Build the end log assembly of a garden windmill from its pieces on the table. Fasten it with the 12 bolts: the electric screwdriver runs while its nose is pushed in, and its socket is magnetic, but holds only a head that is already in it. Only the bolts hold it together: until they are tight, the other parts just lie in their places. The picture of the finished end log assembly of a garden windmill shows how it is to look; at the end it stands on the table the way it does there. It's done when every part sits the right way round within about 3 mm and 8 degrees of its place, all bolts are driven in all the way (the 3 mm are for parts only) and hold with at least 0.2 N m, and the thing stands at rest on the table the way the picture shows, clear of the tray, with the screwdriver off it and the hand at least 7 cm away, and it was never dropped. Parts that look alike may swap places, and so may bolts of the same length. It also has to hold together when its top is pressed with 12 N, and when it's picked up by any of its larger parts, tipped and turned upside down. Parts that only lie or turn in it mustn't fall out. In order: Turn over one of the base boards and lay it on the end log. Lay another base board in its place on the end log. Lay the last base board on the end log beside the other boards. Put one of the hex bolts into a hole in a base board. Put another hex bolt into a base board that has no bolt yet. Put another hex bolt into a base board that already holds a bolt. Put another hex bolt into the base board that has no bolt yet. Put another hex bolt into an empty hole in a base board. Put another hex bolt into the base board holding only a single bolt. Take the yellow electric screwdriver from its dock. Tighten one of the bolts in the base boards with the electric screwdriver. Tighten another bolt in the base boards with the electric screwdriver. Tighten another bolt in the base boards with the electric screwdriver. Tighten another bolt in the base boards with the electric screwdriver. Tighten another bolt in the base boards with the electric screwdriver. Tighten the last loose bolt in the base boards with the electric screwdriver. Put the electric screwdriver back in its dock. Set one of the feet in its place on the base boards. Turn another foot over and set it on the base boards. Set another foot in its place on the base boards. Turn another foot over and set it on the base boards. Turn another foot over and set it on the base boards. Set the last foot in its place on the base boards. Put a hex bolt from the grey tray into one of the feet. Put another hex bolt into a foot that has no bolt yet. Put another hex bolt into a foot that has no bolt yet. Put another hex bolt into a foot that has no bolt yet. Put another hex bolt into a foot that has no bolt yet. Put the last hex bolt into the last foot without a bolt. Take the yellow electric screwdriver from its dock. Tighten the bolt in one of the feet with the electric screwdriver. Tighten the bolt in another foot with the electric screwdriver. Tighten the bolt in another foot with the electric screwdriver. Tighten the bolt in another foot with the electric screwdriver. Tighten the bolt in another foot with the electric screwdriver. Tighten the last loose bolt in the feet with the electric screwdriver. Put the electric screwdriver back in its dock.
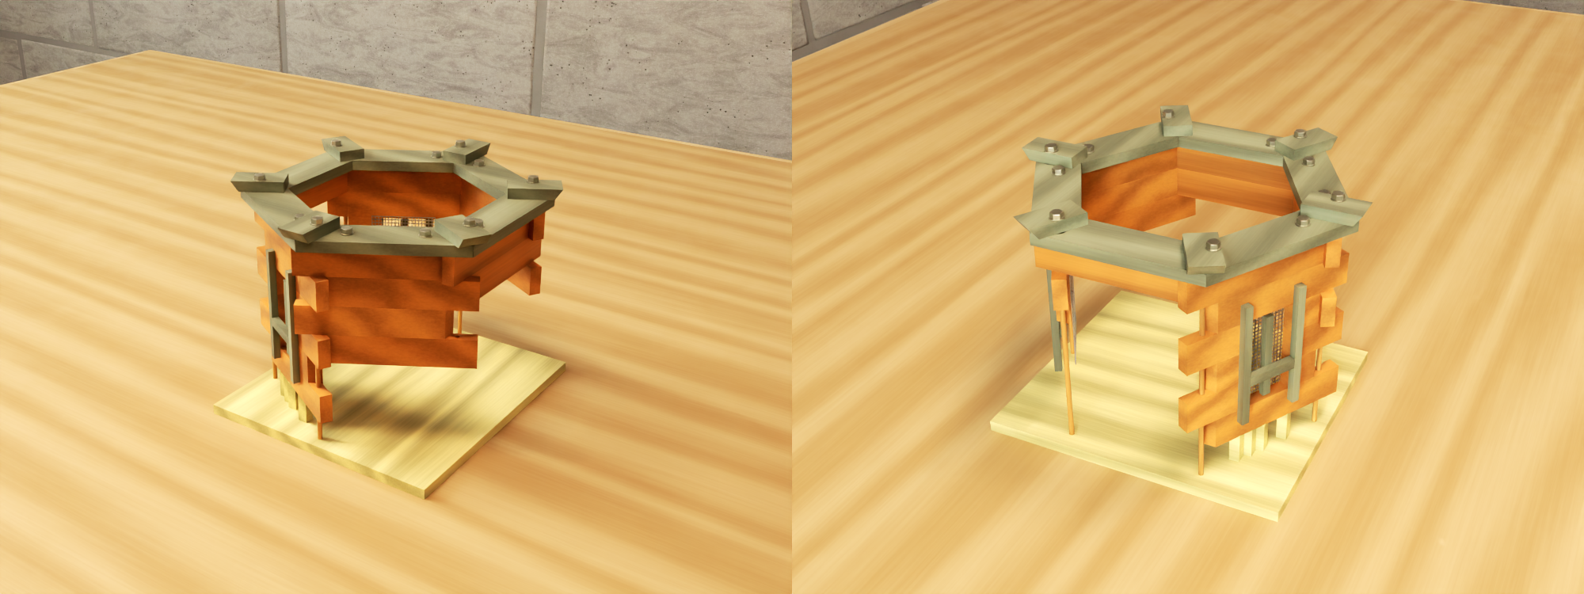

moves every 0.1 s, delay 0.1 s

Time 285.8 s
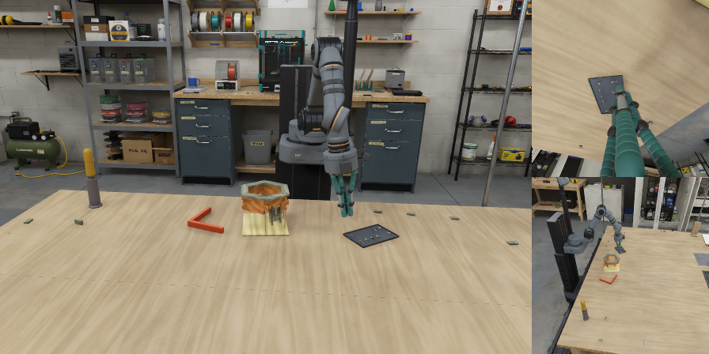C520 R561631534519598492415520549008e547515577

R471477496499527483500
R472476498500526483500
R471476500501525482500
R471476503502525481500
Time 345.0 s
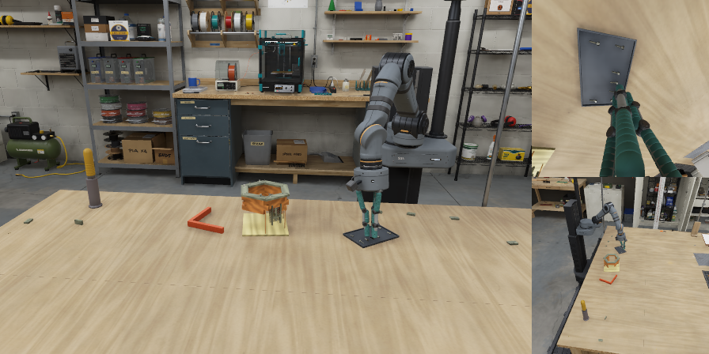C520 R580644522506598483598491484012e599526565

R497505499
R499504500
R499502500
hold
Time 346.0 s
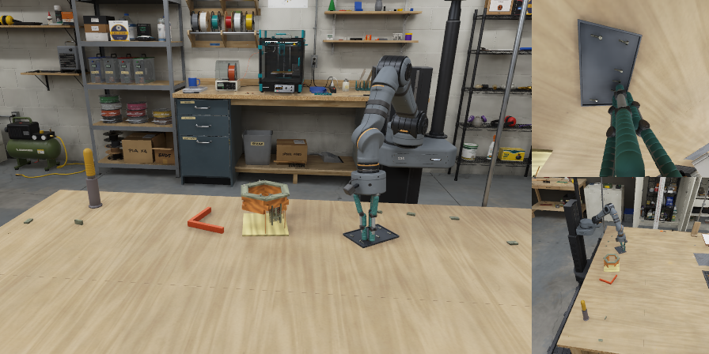C520 R579647522506598483598491485012e597528563

hold
R500502500
R499502500
R499502500
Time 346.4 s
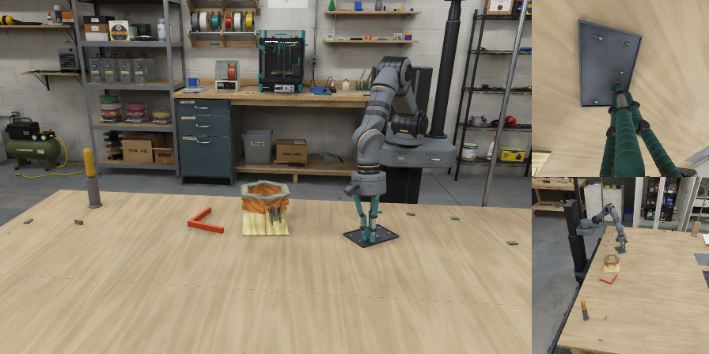C520 R579647522506598483599491486012e597529563

R500502500
R500502500
hold
R500500500
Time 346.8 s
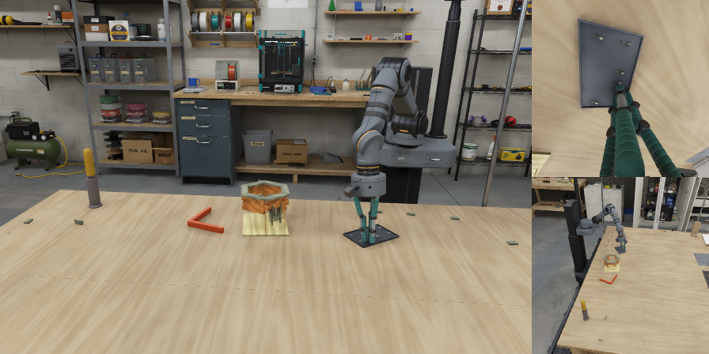C520 R579648522506598483599491486012e596529562

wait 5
R500500500500500500497
hold
hold
R499500499500500500497
hold
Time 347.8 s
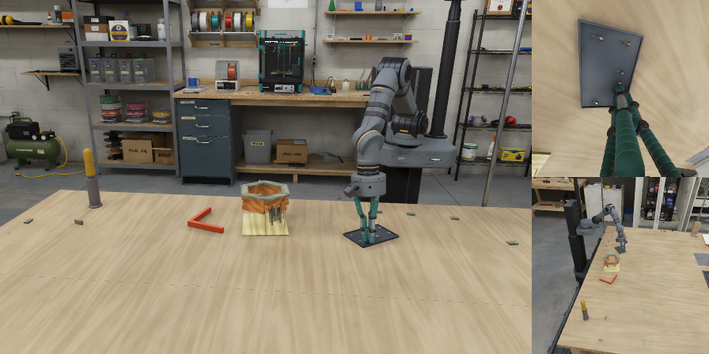C520 R579648522506598483599491486009e596529563

R500500500
hold
hold
hold
hold
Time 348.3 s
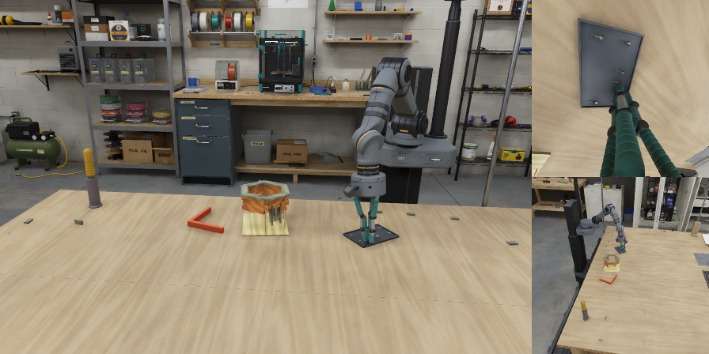C520 R578648521506598483599491486008e596529562

hold
R500499500
R500498500
R500496500
R499494500
R491487505
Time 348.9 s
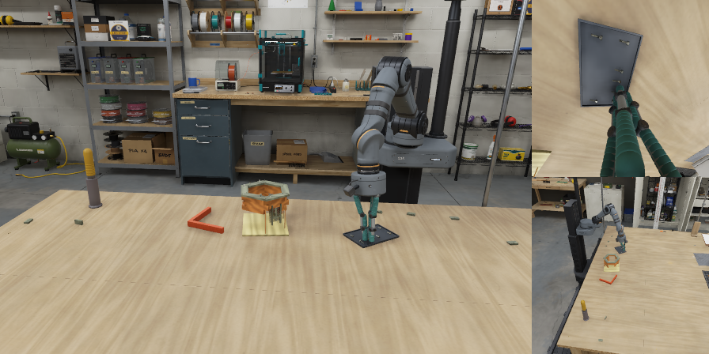C520 R579647521506598483599491486008e597529563

R480478510
R471471516
R466469520
R464469522
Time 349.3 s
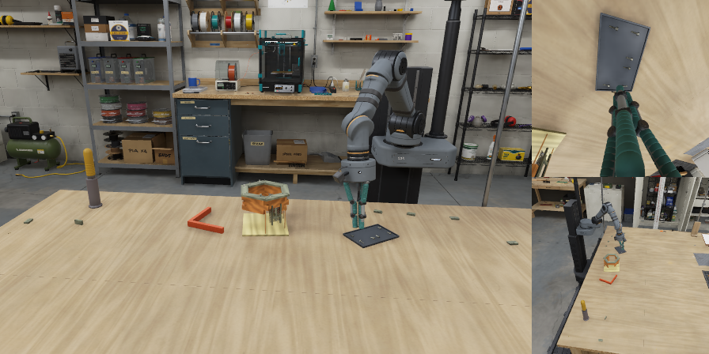C520 R569637527506598483599492486008e594524569

R463469522
R465472520496503501500
R469475517491507503500
R473477515487510505500
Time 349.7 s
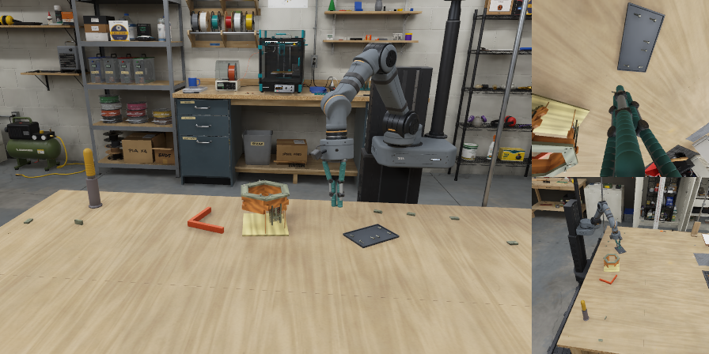C520 R554624536504598479598492483008e589519580

R475477515484512505500
R475477516482513504500
R473477517482512504500
R474479517482512503500
